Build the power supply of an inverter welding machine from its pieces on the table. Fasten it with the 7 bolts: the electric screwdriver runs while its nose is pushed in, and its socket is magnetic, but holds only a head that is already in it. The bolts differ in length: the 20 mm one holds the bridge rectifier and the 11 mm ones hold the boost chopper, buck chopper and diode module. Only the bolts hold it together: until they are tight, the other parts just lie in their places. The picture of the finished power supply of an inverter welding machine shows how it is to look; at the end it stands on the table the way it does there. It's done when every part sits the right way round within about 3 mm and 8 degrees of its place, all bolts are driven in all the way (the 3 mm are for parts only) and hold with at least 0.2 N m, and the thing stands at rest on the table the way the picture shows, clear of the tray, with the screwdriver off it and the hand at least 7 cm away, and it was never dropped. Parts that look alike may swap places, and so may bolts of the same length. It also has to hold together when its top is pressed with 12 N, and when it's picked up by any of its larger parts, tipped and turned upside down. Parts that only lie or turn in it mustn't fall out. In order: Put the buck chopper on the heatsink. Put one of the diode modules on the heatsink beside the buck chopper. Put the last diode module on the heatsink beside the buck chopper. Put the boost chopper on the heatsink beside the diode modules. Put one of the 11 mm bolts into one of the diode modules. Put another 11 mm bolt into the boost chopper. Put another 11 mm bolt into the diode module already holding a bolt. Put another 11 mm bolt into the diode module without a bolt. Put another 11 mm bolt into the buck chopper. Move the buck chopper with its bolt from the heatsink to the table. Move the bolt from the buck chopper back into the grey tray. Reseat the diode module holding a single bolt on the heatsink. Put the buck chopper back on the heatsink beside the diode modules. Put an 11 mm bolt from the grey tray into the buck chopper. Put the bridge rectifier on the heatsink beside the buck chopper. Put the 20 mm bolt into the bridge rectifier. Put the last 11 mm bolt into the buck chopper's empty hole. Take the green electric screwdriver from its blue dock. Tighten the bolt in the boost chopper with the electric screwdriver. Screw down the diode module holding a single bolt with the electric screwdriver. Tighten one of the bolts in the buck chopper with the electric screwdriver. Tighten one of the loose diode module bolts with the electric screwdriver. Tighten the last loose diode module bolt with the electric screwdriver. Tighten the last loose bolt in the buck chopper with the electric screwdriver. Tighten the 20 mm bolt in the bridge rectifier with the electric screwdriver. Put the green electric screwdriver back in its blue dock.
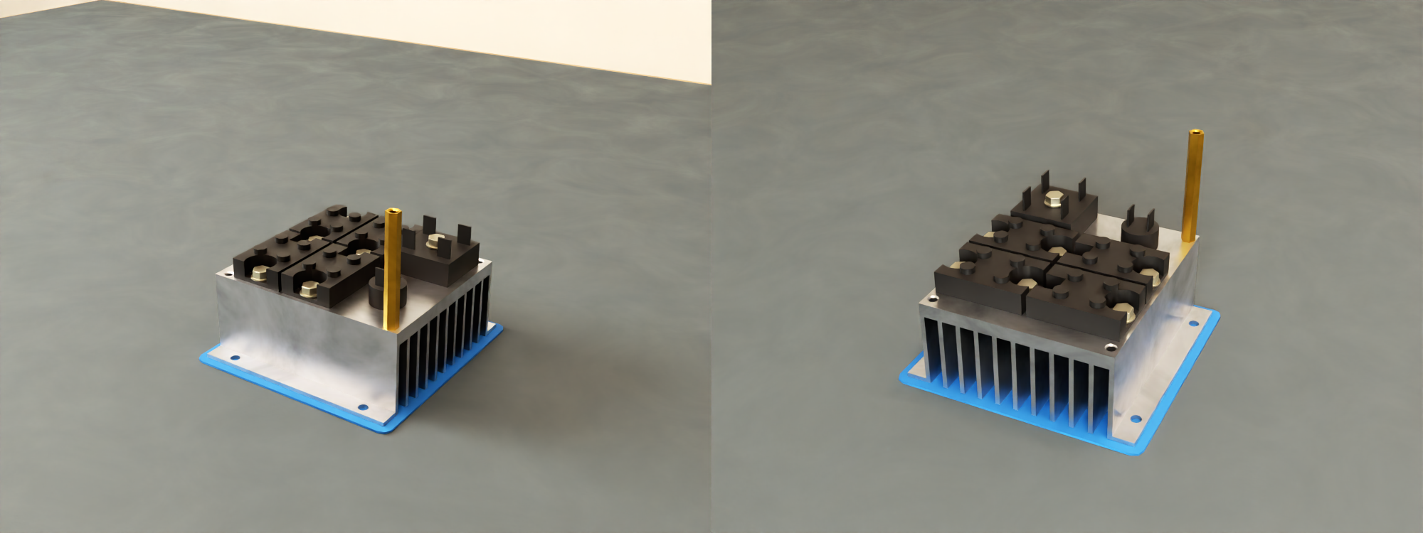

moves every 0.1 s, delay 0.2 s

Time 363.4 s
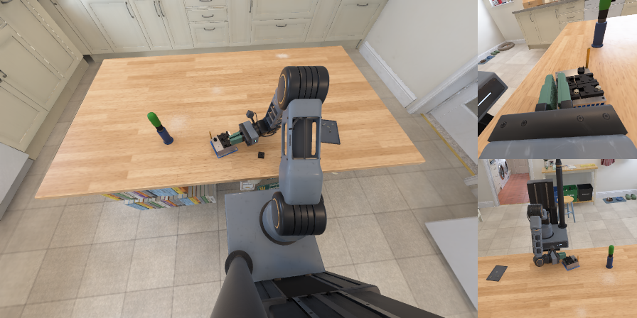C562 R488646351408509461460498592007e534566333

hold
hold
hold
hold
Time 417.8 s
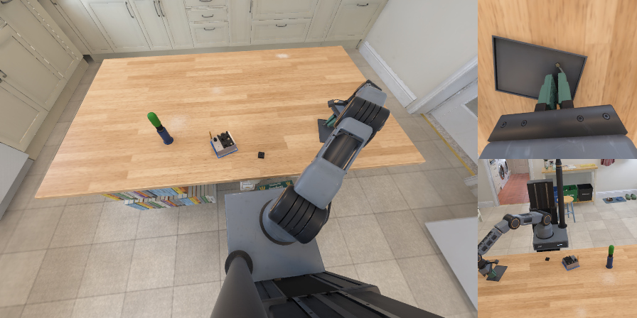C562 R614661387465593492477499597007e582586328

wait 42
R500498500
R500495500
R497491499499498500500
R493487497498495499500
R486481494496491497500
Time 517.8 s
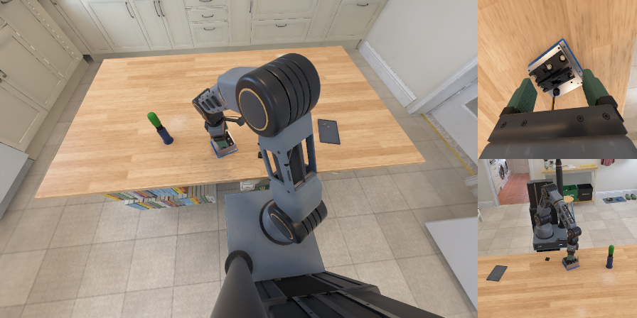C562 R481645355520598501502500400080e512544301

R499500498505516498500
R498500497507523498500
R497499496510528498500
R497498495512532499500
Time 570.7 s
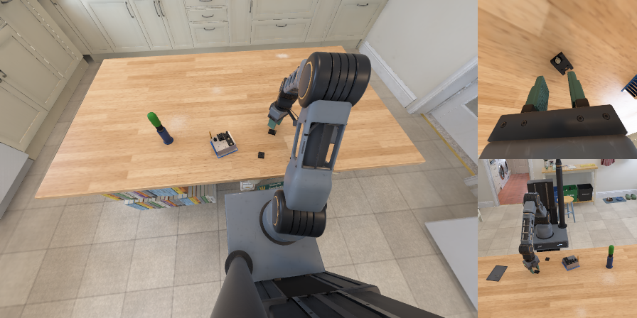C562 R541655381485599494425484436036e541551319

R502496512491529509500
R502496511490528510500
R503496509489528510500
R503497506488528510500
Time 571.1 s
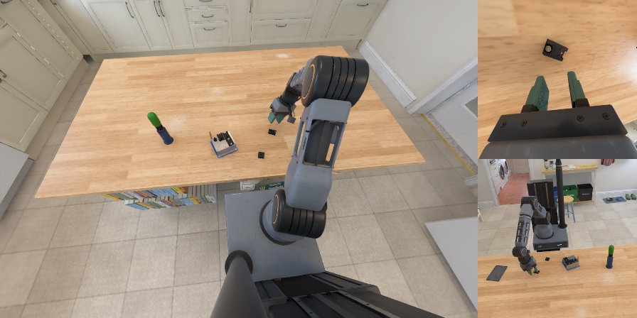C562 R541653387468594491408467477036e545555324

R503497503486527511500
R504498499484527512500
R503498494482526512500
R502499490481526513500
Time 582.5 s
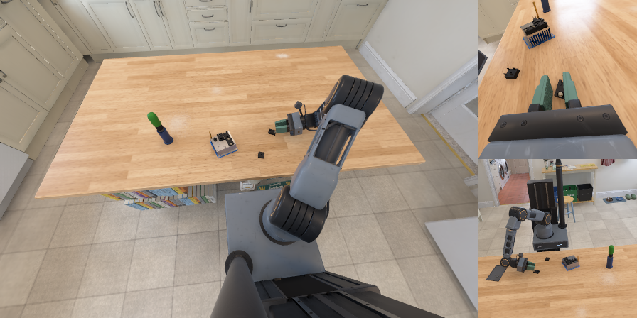C562 R542653375404529500500499600017e566571329

R500504500
R500504500
R500503500
R500503500
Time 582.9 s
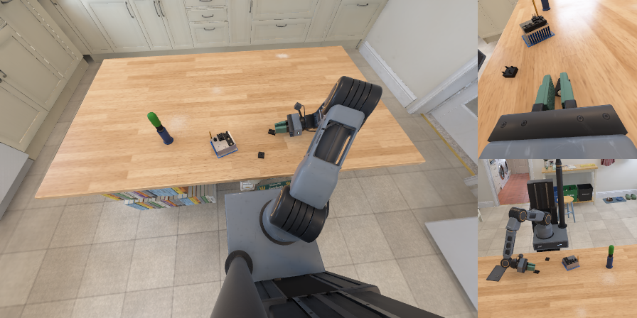C562 R542655375404529500500499600014e567572330

R500503500
R500502500
R500501500
R500501500
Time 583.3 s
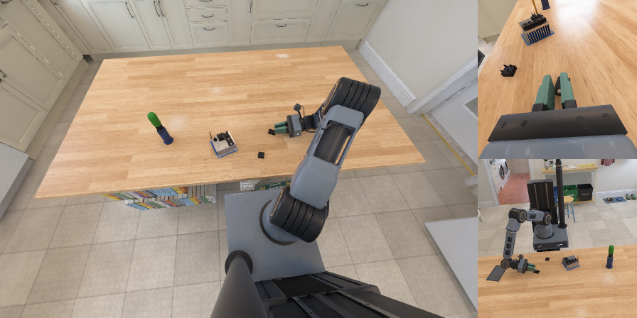C562 R542656375404529500500500600014e567573331

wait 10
R500500500500500500486
hold
hold
hold
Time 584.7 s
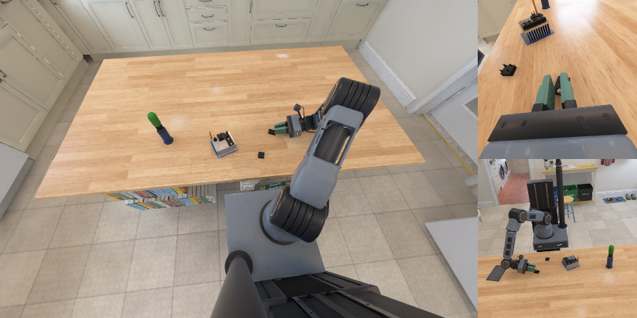C562 R542656375404529500500499600014e567573331

hold
hold
hold
hold
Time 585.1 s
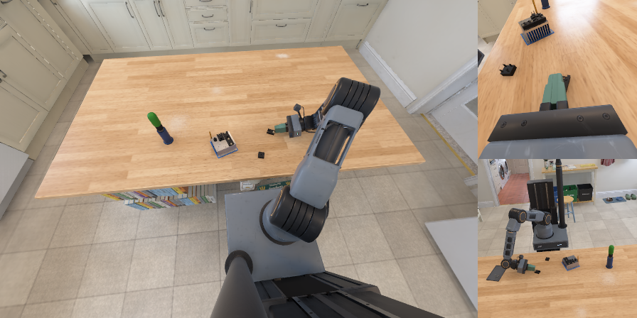C562 R542657375404529500500499600000e567573331

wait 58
R500499500
R500498500
R500496500
R500494500500500500540
R500494500500500500540
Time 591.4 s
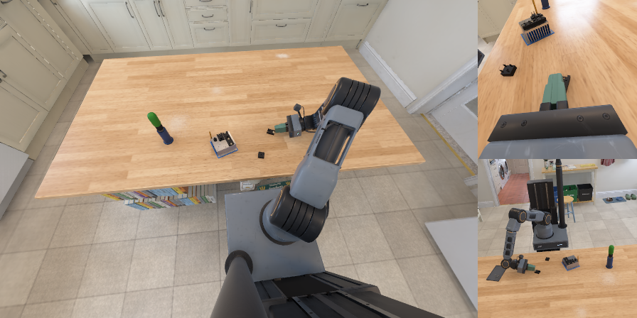C562 R542656375404529500500499600000e567573331

R500495500500500500540
R500495500500500500540
R500495500500500500540
R500497500500500500532
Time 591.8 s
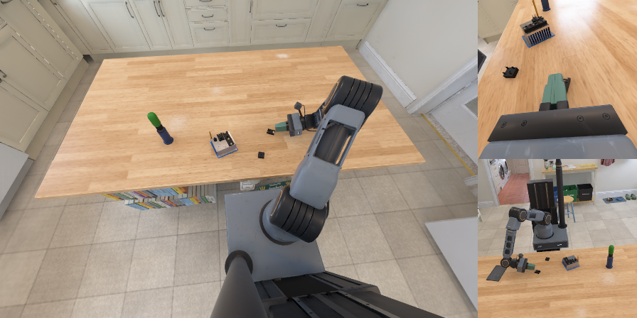C562 R542654375404529500500499600003e566572330

hold
hold
hold
hold
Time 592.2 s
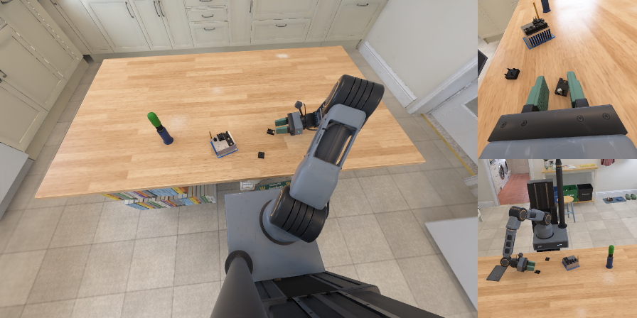C562 R542652375404529500500499600039e566571329

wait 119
R499500500500499500486
R499500499500497500500
R498500499500494501500
R497501499500490501500
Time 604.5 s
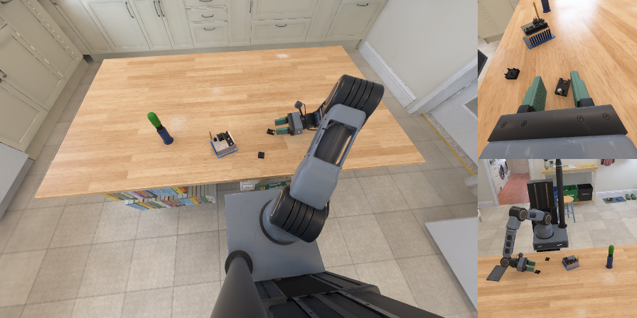C562 R542652375404529499499499600044e566571329

R496502499500487501500
R496502499500486501500
R497502499499488501484
R497503499499491501500
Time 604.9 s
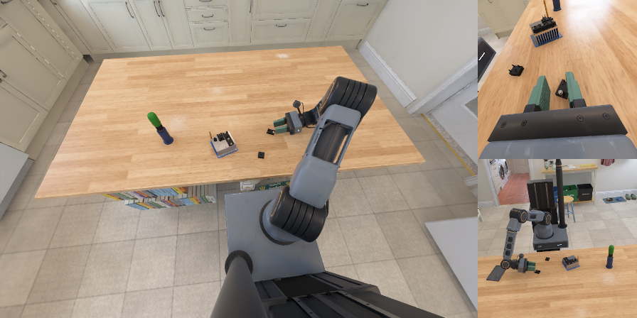C562 R540653374405528487486499599030e565574332

R498503500500494501500
R499503500
R500503500500499500500
R500503500
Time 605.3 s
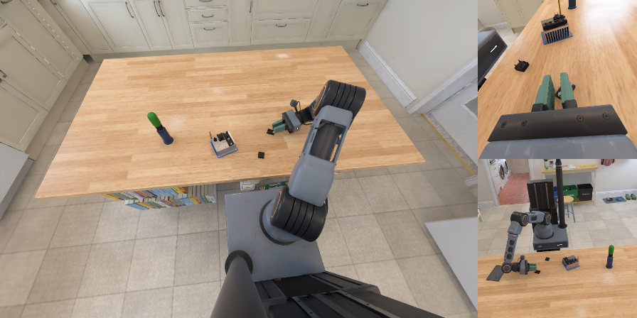C562 R539654374407527473472500596014e563578335

R500503500
R500503500
R500503500
R500503500
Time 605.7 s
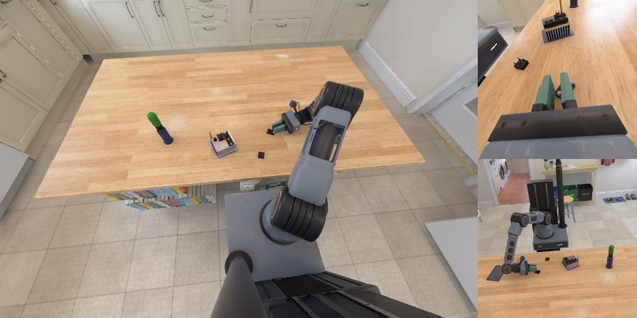C562 R539655374408527472471500596014e563579336

R500502500
hold
hold
hold
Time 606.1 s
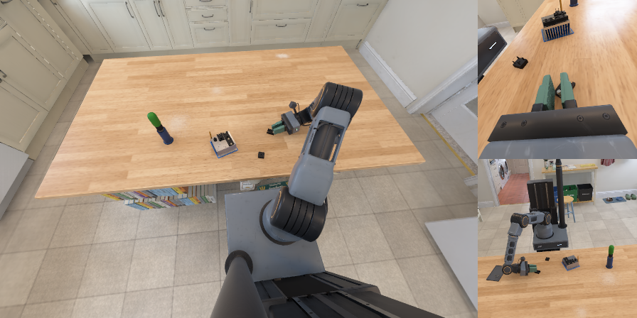C562 R539657374408527472471500596014e563580336

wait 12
R500501500
hold
hold
hold
hold
hold
hold
hold
hold
R500500500500500500486
hold
hold
hold
hold
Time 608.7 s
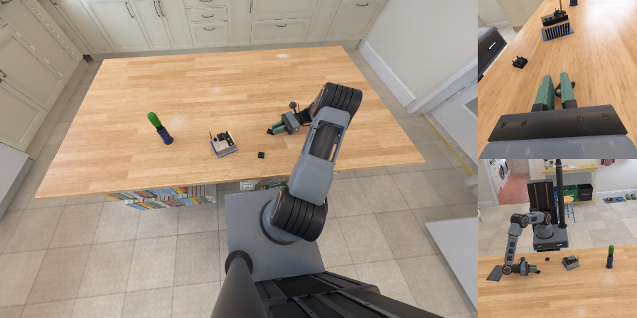C562 R539657374408527472471500596014e563580336

hold
hold
hold
hold
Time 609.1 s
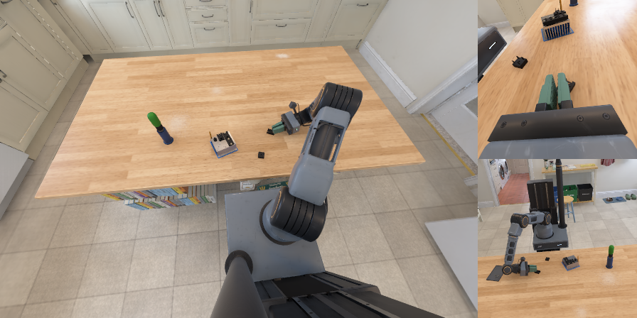C562 R539657374408527472471500596007e564580336

hold
hold
hold
hold
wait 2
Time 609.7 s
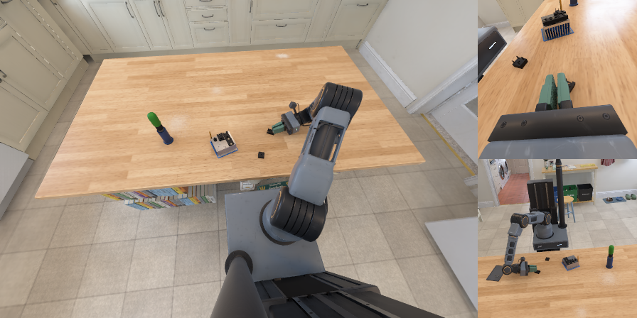C562 R539657374408527472471500596006e564580336

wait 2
R500499500
R500498500
R500497500
R500495500
R501492499501500499500
R505490499501500497500
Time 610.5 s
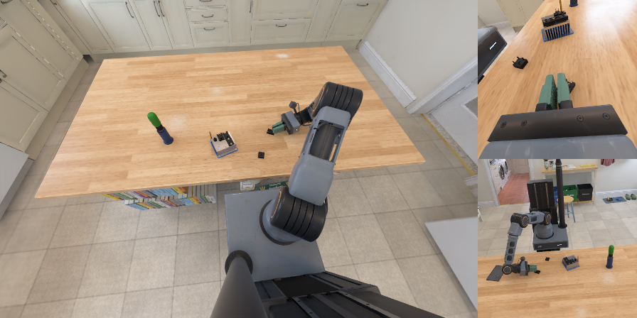C562 R539656374408527472471500596006e563580336

R512490498502501495500
R520491498505501491500
R528491498507501486500
R536492499508501482500
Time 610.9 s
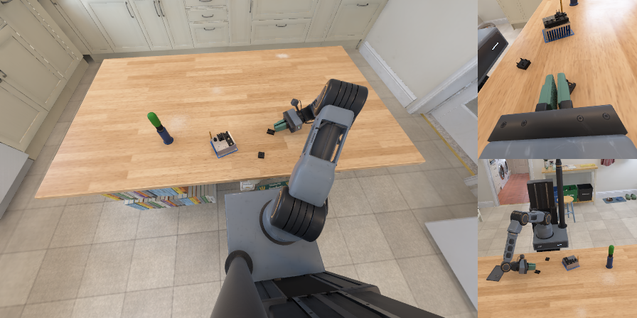C562 R542652374409531473472499596006e564576334

R541494499508501480500
R544497498508500479500
R545500497508500479500
R547502498507500479500
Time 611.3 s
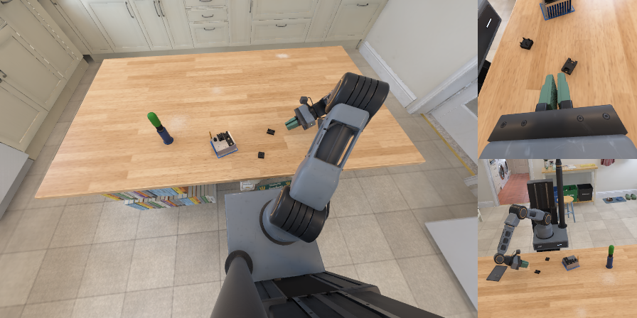C562 R556649373419555480473495596006e566567327

R547504498507500479500
R547505499506499479500
R548506499505498479500
R548507499504498480500
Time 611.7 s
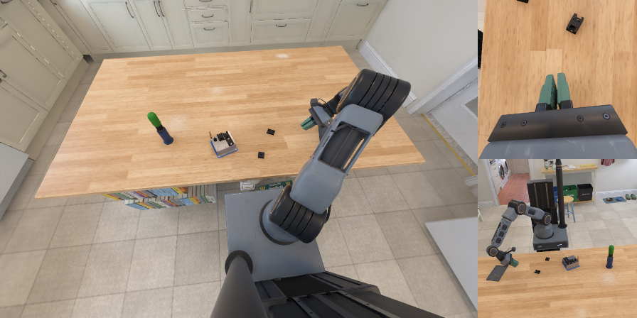C562 R576650372439578487471493595006e569562320

R544509499504498482500
R539511499503497484500
R532512499502497487500
R522511499501498491500
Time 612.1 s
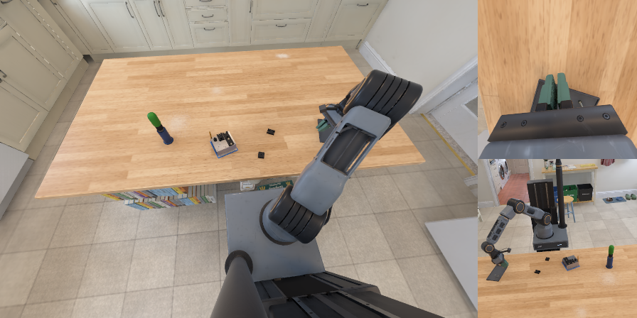C562 R596653371464593492467496594006e571561318

R513508500501499494500
R506506500
R502505500
R500504500
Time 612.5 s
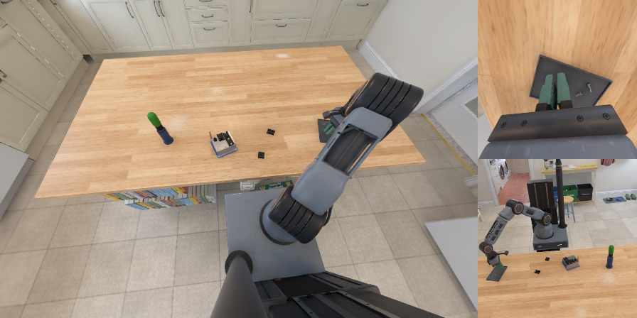C562 R606657371478597493464499593006e573563318

R500502500
hold
hold
hold
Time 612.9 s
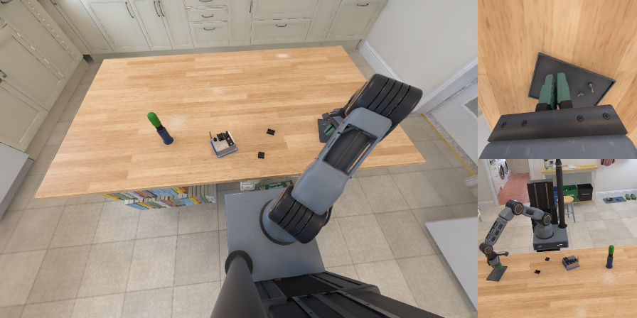C562 R607659371478597493464499593006e574564319

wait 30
R500501500
R500502500
R500504500
R499505500
R499505499
R500505499
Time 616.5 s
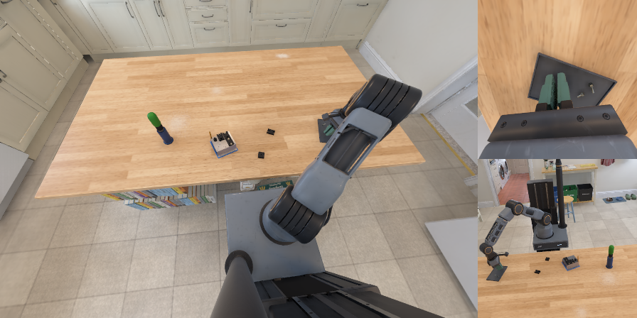C562 R607660371478597493464499593006e574564319

R500504500
R500503500
hold
R500501499
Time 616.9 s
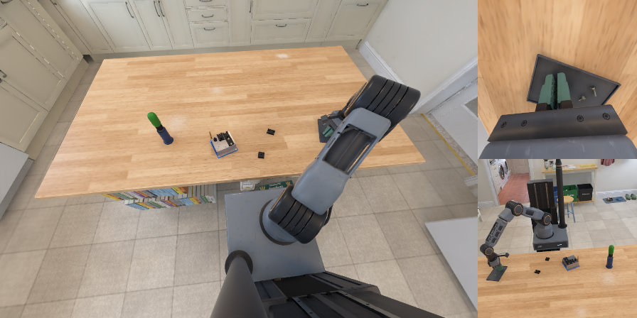C562 R606662371478597493464499593006e574565319

hold
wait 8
R499500500500500500518
hold
hold
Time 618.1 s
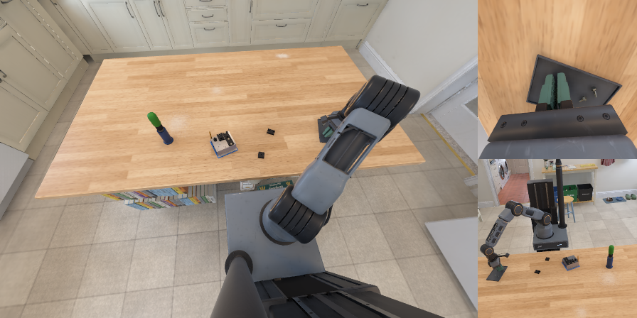C562 R606662371478597493464499593006e574565319

hold
hold
hold
hold
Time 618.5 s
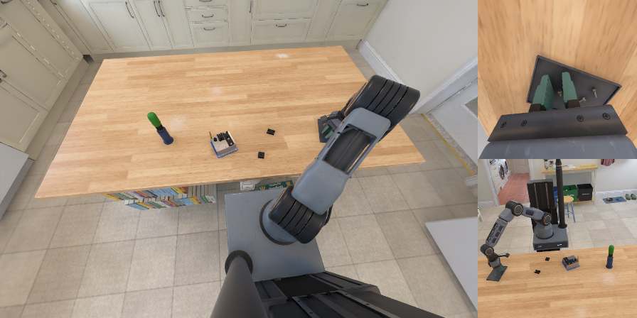C562 R606662371478597493464499593024e574565319

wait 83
R500499500
R500497500
R499493500
R495489500499500499500
R489484499499501499540
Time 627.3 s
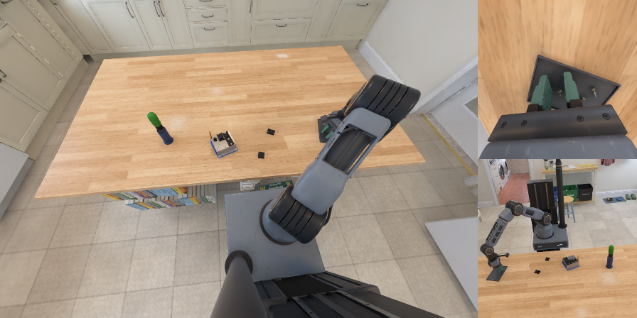C562 R606661371478597493464499593024e574565319

R480479498499502499540
R471476497499503498540
R463474497499503497540
R457473498499503496532
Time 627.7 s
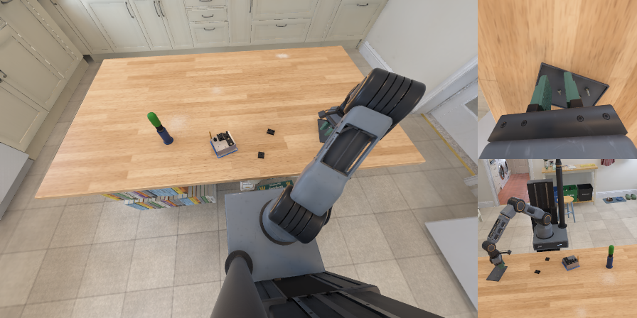C562 R600654370480598492465500594029e570560317

R455474498500502496500
R454477497500502496500
R453481495500501497500
R450485494500500497500
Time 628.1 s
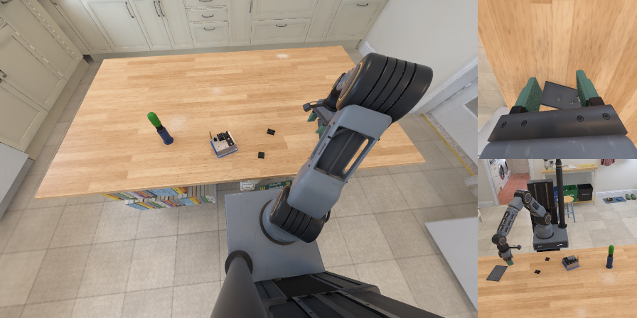C562 R582643369486599492469503595065e558549311

R448491495499499498500
R448496495499499498500
R448500495499498498500
R447501494500497498500
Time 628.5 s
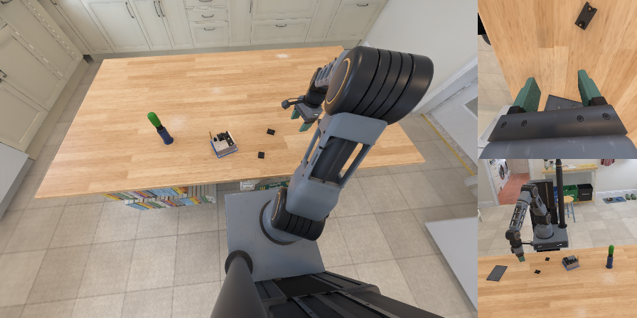C562 R560638367490599492469505595066e546542303

R447501496500497498500
R446500496500496498500
R446500497501496498500
R446501497502496498500
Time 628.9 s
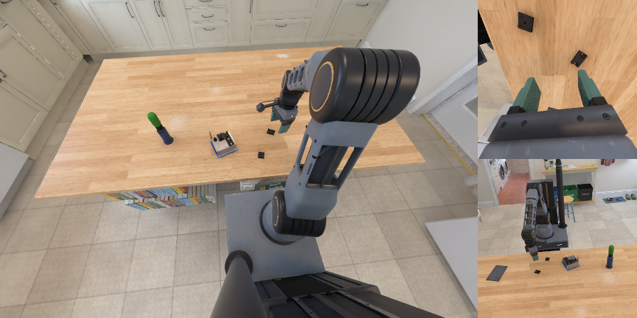C562 R538638364495599491466506594066e538539300

R447501497502496499500
R448501497502496499500
R448503496503497499500
R448505496503497500500
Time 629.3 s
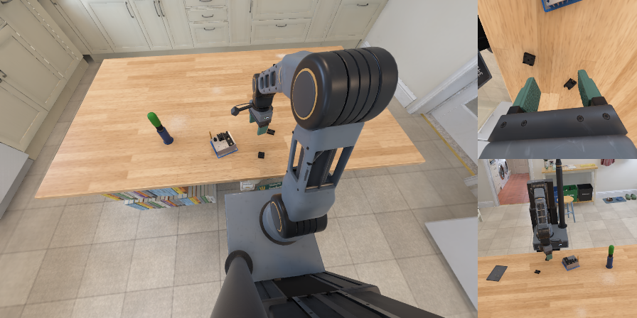C562 R515638363498600493461505592066e531539298

R447507497502497500500
R448509498502498500500
R451512499502499500500
R459513499502499501500
